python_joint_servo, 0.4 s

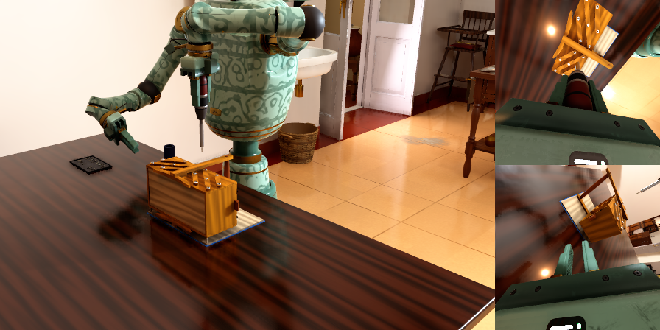R joints 30 20 -26 82 116 -94 64, 456 -58 136, -8 88 -47, 34 47 81, 19. L joints 122 55 -110 95 -110 111 -73, 484 326 374, 0 0 -100, -97 -26 0, 35. Torso joints 370. Base. Camera 1432 1478 757, -65 -67 -36, -72 70 1
right.servo_j([0.517, 0.348, -0.460, 1.433, 2.019, -1.642, 1.125])
right.gripper.move(0.019)
left.servo_j([2.130, 0.955, -1.919, 1.661, -1.927, 1.929, -1.274])
left.gripper.move(0.035)
torso.move(0.370)
base.move(0.000, 0.000, 0.000)

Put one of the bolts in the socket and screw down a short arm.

right.servo_j([0.524, 0.388, -0.431, 1.455, 1.957, -1.736, 0.764])
right.gripper.move(0.015)
left.servo_j([2.102, 1.044, -1.981, 1.513, -1.964, 1.887, -1.493])
left.gripper.move(0.025)
